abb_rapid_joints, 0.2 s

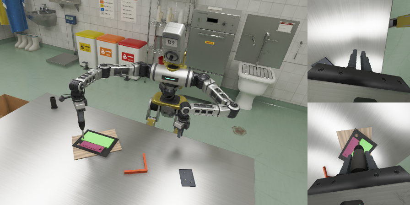R joints 100 46 -95 48 -86 96 -132, 555 -434 214, 0 0 -100, -72 -70 0, 38. L joints 77 45 -83 119 -100 92 -42, 371 151 105, 0 0 -100, -91 42 0, 13. Torso joints 364. Base. Camera 1426 184 986, -83 -18 -53, -26 96 9
T_ROB_R: MoveAbsJ [99.7,46.0,-95.1,47.9,-86.3,95.9,-132.4], vmax, fine, tool0;
T_ROB_R: g_MoveTo 37.7;
T_ROB_L: MoveAbsJ [76.5,45.4,-83.3,119.1,-99.7,92.0,-42.0], vmax, fine, tool0;
T_ROB_L: g_MoveTo 12.8;
Set_torso [363.9];
Set_base [0.0,0.0,0.0];

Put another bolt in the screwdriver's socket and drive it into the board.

T_ROB_R: MoveAbsJ [101.9,45.1,-94.8,46.3,-86.5,98.4,-133.1], vmax, fine, tool0;
T_ROB_R: g_MoveTo 27.7;
T_ROB_L: MoveAbsJ [76.5,45.5,-83.3,119.2,-99.7,92.0,-42.0], vmax, fine, tool0;
Set_base [-0.1,0.0,0.0];
